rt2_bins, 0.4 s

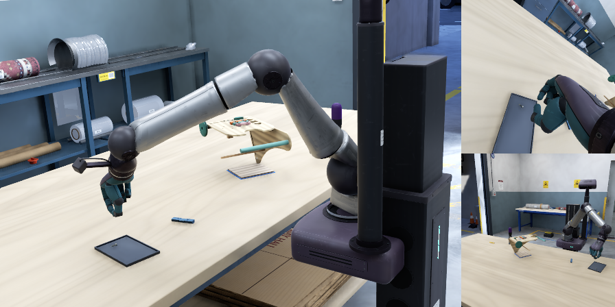R 512 378 84, -1 0 -100, 91 -41 -1, 2, tips 18 34 106, 18 59 108, 6 43 74, -10 40 66, -21 39 59. Base. Camera -556 1250 622, 60 -75 -28, -79 -60 -6

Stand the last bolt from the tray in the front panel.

0 127 129 96 127 127 92 248 128 128 128 128 128 128 128 128 128 128 128 128 128 128 128 128 128 128
